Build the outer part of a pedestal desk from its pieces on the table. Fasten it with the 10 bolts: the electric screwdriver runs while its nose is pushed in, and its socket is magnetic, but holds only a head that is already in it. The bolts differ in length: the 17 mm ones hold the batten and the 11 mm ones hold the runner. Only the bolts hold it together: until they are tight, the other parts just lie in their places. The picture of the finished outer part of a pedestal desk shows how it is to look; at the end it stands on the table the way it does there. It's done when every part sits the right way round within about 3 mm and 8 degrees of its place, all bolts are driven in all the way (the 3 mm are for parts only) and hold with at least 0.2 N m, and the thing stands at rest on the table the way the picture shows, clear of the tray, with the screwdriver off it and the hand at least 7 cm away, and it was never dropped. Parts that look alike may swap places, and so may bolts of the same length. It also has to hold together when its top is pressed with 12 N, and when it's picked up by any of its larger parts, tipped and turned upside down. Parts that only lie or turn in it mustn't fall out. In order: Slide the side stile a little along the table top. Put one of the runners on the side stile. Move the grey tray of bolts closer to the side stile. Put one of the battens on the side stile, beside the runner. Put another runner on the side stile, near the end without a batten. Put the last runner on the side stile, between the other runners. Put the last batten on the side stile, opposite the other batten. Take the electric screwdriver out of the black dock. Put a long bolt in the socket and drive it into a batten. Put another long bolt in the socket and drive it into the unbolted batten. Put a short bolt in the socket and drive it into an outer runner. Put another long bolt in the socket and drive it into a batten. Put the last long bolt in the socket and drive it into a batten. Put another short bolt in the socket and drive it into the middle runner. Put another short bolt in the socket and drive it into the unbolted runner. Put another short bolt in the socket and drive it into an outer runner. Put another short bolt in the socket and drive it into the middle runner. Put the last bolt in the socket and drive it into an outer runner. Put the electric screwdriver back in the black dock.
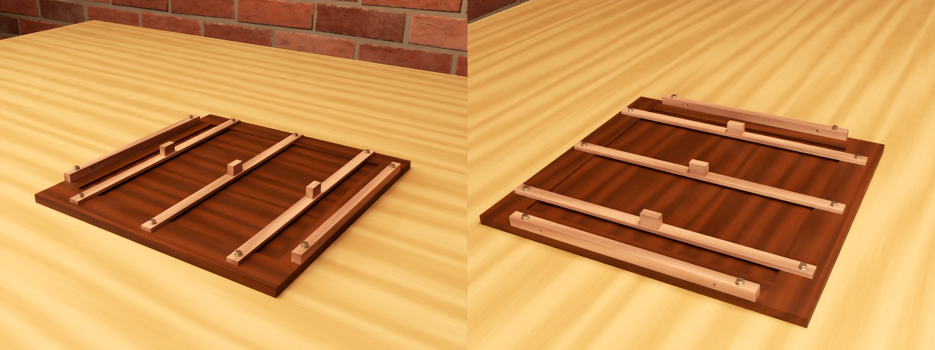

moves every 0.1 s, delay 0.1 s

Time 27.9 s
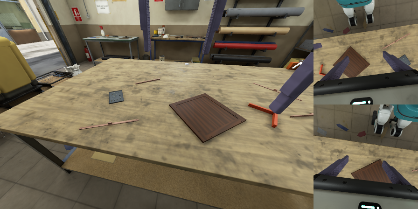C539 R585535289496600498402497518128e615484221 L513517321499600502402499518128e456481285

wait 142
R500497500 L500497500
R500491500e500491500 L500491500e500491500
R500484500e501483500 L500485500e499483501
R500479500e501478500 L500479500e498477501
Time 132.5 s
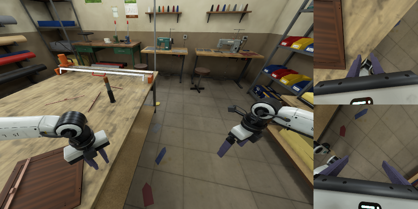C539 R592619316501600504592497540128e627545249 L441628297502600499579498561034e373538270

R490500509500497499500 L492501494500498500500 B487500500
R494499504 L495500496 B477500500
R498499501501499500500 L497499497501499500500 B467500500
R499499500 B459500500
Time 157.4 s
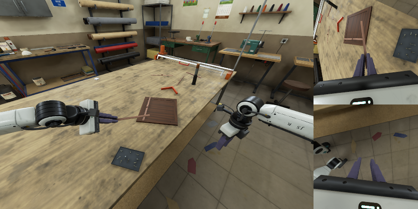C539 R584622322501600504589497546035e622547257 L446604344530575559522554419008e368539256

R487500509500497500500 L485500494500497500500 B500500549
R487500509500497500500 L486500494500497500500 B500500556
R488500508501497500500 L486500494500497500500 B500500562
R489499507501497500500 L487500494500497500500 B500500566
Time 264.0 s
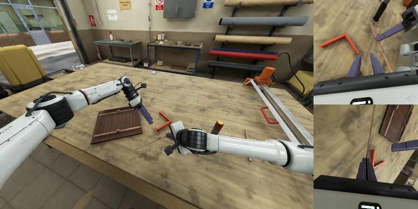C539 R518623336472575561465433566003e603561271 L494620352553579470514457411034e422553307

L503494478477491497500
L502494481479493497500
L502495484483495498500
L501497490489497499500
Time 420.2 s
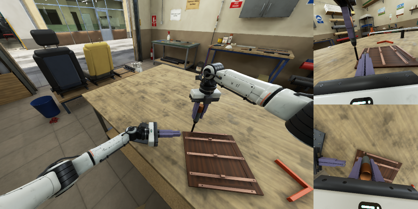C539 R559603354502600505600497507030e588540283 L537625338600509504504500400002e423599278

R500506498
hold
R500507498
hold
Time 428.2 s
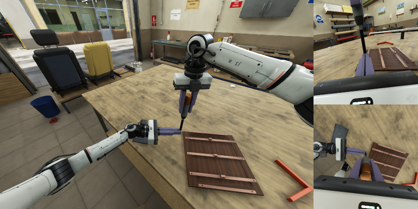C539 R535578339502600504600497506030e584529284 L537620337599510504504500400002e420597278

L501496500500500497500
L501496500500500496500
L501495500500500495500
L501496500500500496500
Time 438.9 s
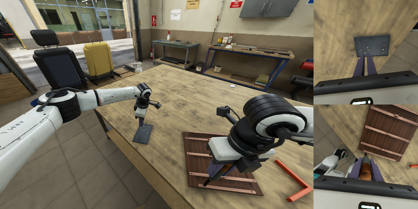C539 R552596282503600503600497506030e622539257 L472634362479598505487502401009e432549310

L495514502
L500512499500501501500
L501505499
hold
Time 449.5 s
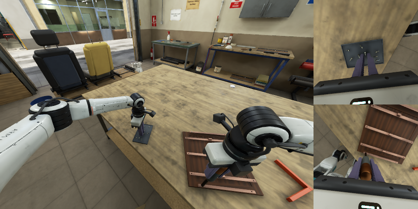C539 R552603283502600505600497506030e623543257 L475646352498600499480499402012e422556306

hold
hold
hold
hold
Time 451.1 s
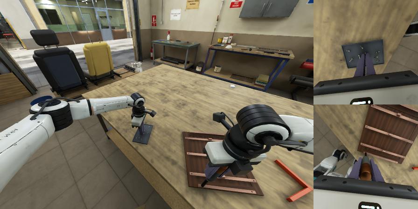C539 R552602283503600504600497506030e622543257 L476646352498600499480498402005e422556306

L501502499500500500495
hold
hold
L500501500
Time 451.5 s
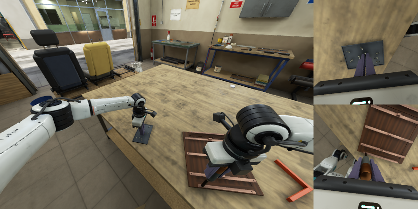C539 R552602283503600504600497506030e622543257 L476646352498600499480498402003e422557306

hold
hold
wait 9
L502497499
L504491498
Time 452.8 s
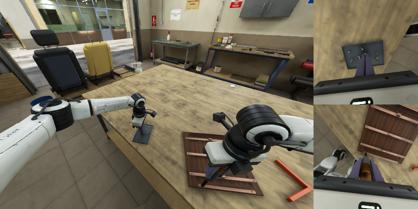C539 R552602283503600504600497506030e622543257 L476646352498600499480498402002e422557306

L510487497500499495500
L518488495500498488500
L525491494500497480500
L529492493500496474500
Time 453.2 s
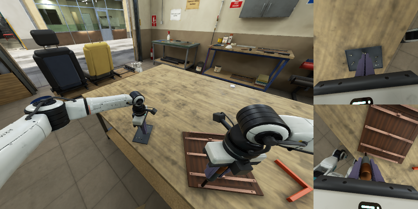C539 R552602283503600504600497506030e622543257 L483641350511599499482501402002e420556306

L532492492500495471500
L535492492500495471500
L537492491499495471500
L537491490498496470500
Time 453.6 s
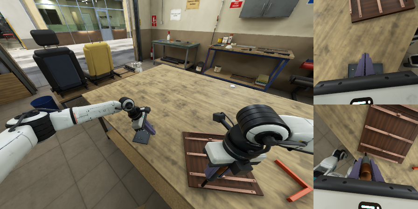C539 R552602283503600504600497506030e622543257 L499638347551586501491507401002e408562299

L536489489498496470500
L535489490498496470500
L535488490498497471500
L534488490497497471500
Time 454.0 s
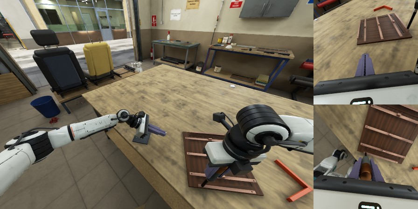C539 R552602283503600504600497506030e622543257 L515634343580560503499506400002e405576291

L533488491497498471500
L531489491497499472500
L525491493498499480500
L517495496499499491500
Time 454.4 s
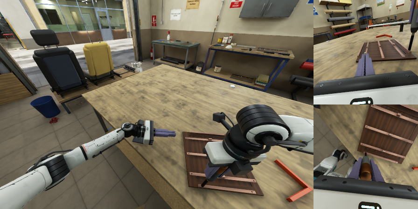C539 R552602283503600504600497506030e622543257 L532628338599517503503499400002e416594280

L511497498
L508498499
L506498500
hold
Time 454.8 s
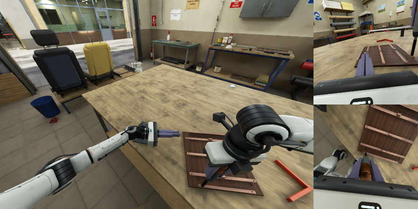C539 R552602283503600504600497506030e622543257 L537626338599513504504499400002e421597279

hold
hold
hold
hold
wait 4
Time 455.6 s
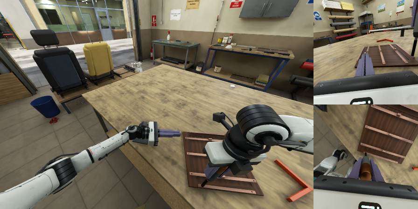C539 R552602283503600504600497506030e622543257 L537626338599513504504499400002e421597279

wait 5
R500500500
R500502499
R500504499
R500506499 L500500500
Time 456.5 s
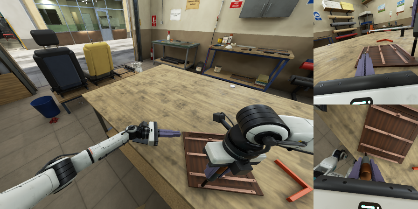C539 R552602283503600504600497506030e622543257 L537626338599513504504499400002e421597279

R500507499
R500507499
R500507499
hold
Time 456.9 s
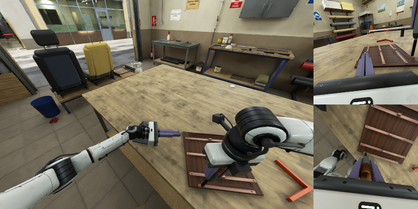C539 R552603283503600504600497506030e622544257 L537626338599513504504499400002e421597279

hold
hold
hold
hold
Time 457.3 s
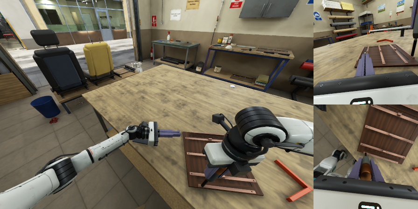C539 R552603283503600504600497506030e622544257 L537626338599513504504499400002e421597279

hold
hold
hold
hold
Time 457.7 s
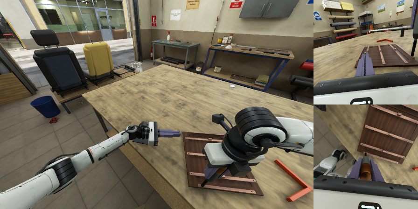C539 R552604283503600504600497506030e622544257 L537626338599513504504499400002e421597279

R500506499
hold
hold
hold
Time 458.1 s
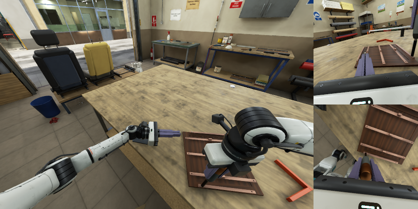C539 R552604283503600504600497507030e622544257 L537626338599513504504499400002e421597279

hold
hold
R500507499
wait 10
R500505499
R500502500500500500500
R500499500
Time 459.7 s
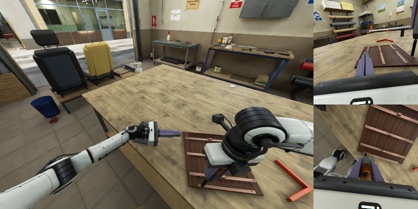C539 R552604283503600504600497506030e622544257 L537626338599513504504499400002e421597279

R500497500
R499499503497500499500
R497500508494500498500
R496501512490500497500
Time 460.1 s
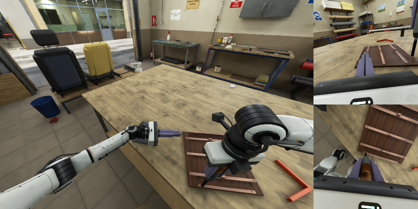C539 R552602284504600502600496506030e621543258 L537626338599513504504499400002e421597279

R495502514489500496500
R495503514488500496500
R495503514488500497500
R495504513488500497500e477495519
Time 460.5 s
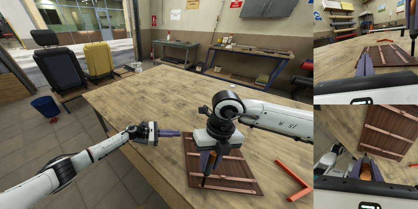C539 R550603290510598484599491508030e612543268 L537626338599513504504499400002e421597279

R495504513488500497500e475490519
R496504512490500497500e477492516 Le497501501
R497503510492500498500
R498500507495500499500e486495508
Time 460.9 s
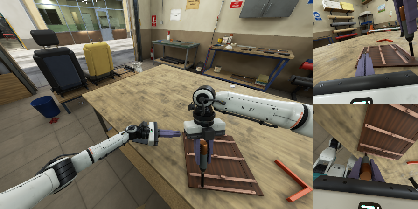C539 R548605296515593468599488509030e601541277 L537626338599513504504499400002e421598279

R499498503497500499500 Le499500500
R499494501e496489502
R500490501 Le497504500
R500486502e498480500
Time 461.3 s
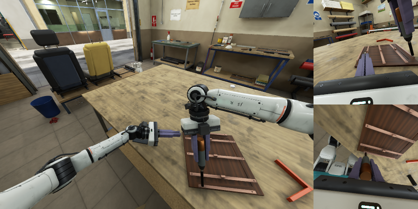C539 R547605299517590461599486510030e596539279 L537626338599513504504499400002e421596279

R500485503e496476501
R496479514503500501500e493472501
R492479523507500502500
R490478533511500503500
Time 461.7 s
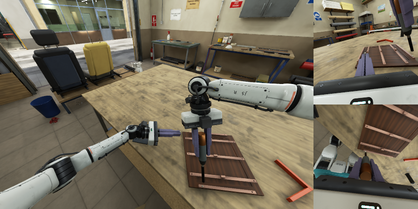C539 R546598301516591462599487510030e594529280 L537625338599513504504499400002e421597279

R488477540513500504500
R488478542514500504500
R488478542513500505500
R488478543513500505500
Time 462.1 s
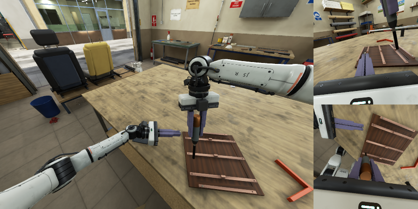C539 R542587317511597480599491508030e590523280 L537625338599513504504499400002e420597279

R488479543513500504500
R489483537512500503500
R490489530510500503500
R494498518506500502500
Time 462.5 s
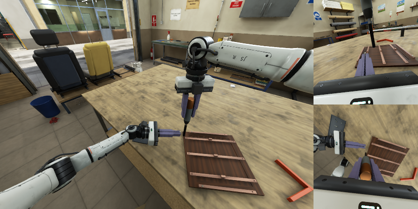C539 R537578335504600498600496507030e585519281 L537625338599513504504499400002e420597279

R498504506
R500504500
hold
hold
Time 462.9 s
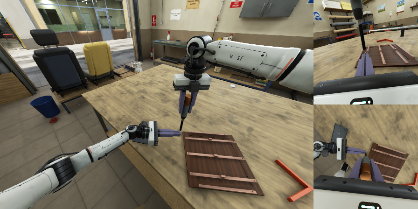C539 R535579339503600503600497507030e583520282 L537625338599513504504499400002e420597279

hold
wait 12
L500499499
L500498499
L500497500
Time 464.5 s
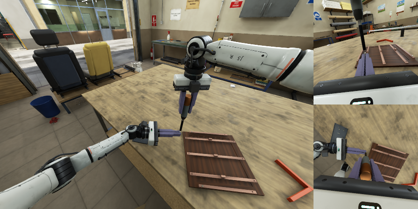C539 R535579339503600503600497507030e584520282 L537625337599513504504499400002e420597279

L500495500
L500494500
L499495500
L499496500
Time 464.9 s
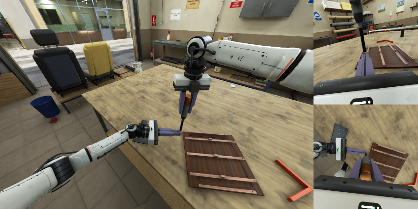C539 R535579339503600503600497507030e584520282 L537623337599513504504499400002e419596280

L500496500
L500496500
L500496500
L501496500
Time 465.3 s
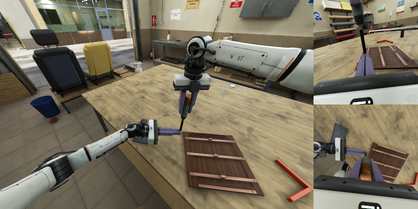C539 R535579339502600503600497507030e584520282 L537622338599513504504499400002e418596280

L501496500
L501495500
hold
L500495500
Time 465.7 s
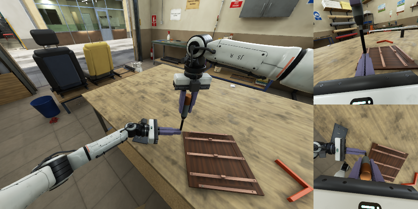C539 R535578339503600503600497507030e583519282 L537621338599514504504499400002e418595280

hold
L500496500500500497500
L501496500501500495500
L501496500501500494500
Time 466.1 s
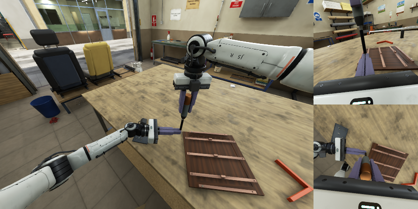C539 R535578339503600503600497507030e583519282 L537620338599512504504499400001e418595280

L500497500500499494500
L500499500500500495500
L500501499
L501503499500500498500
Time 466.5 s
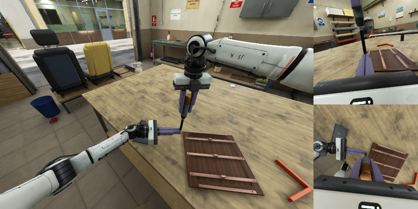C539 R535578339503600503600497507030e583519282 L538620338600505504504499400001e421598278

L501503499
L500502499
hold
hold
hold
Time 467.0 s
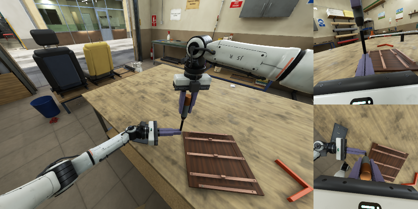C539 R535579339503600503600497507030e583520282 L538621338600504504504499400001e422599277

hold
hold
hold
hold
